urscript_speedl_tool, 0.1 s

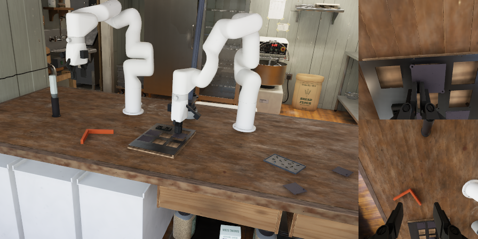R -474 329 1455, 0 100 0, 45 0 89, 56. L 24 546 1352, 0 100 0, -41 0 -91, 5. Camera 604, 2 35 94, 100 -5 0

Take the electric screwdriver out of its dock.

speedl(in_tool([0.233, -0.027, 0.008, 0.01, -0.07, 1.10]), a=5) # right
rq_move(93) # right
speedl(in_tool([0.000, 0.000, 0.000, 0.00, 0.00, 0.00]), a=5) # left
rq_move(255) # left
